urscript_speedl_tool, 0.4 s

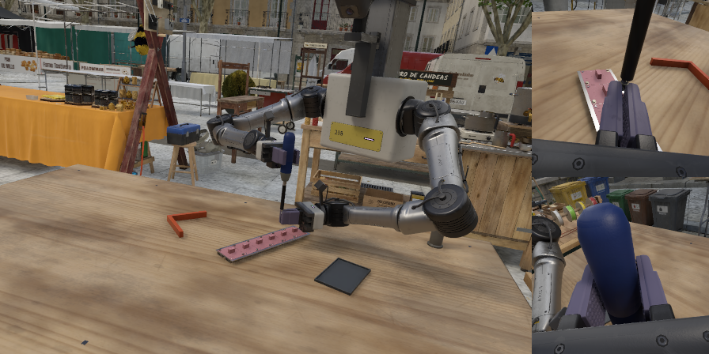R 82 228 991, 49 -2 -87, -87 0 -49, 31. L 89 408 1001, -94 0 -33, -33 0 94, 3. Base. Camera 501, 2 28 96, 100 -9 0

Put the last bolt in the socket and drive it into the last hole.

speedl(in_tool([-0.007, -0.002, -0.003, 0.00, 0.00, 0.00]), a=5) # right
rq_move(255) # right
speedl(in_tool([0.000, 0.000, 0.000, 0.00, 0.00, 0.00]), a=5) # left
rq_move(240) # left
set_base([0.000, 0.000, 0.000])
